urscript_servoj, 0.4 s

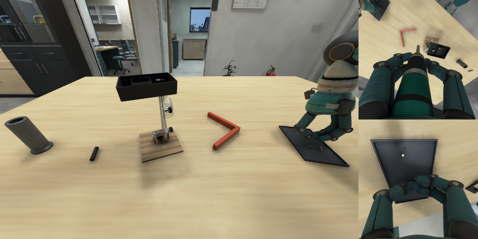R joints 45 54 -30 83 57 -104 122, 454 -407 19, -18 -16 -97, -14 -97 19, 0, tips 0 -6 128, 12 4 130, -12 3 130. L joints 126 26 -69 61 109 -106 8, 469 -56 423, 0 -1 -100, -51 86 0, 17, tips 0 17 144, 12 -19 146, -12 -15 146. Torso joints 467. Base. Head 0 35. Camera 196 0 272, 82 0 -58, 0 -100 0
servoj([0.7862, 0.9498, -0.5265, 1.4489, 0.9945, -1.8189, 2.1379]) # right
rq_move(255) # right
set_thumb([0.000, -0.006, 0.128]) # right
set_index([0.012, 0.004, 0.130]) # right
set_middle([-0.012, 0.003, 0.130]) # right
servoj([2.1960, 0.4501, -1.2089, 1.0709, 1.9081, -1.8512, 0.1356]) # left
rq_move(221) # left
set_thumb([0.000, 0.017, 0.144]) # left
set_index([0.012, -0.019, 0.146]) # left
set_middle([-0.012, -0.015, 0.146]) # left
set_torso([0.467])
set_base([0.000, 0.000, 0.0000])
set_head([0.0011, 0.6126])

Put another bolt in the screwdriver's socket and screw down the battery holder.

servoj([0.7647, 0.9698, -0.4503, 1.4964, 1.1687, -1.7902, 2.0440]) # right
set_thumb([0.000, -0.005, 0.128]) # right
set_index([0.012, 0.003, 0.129]) # right
set_middle([-0.012, 0.002, 0.129]) # right
servoj([2.1917, 0.4489, -1.2096, 1.0686, 1.9081, -1.8500, 0.1329]) # left
rq_move(251) # left
set_thumb([0.000, -0.006, 0.133]) # left
set_index([0.012, 0.004, 0.136]) # left
set_middle([-0.012, 0.000, 0.140]) # left
set_torso([0.468])
set_base([0.000, 0.000, 0.0001])
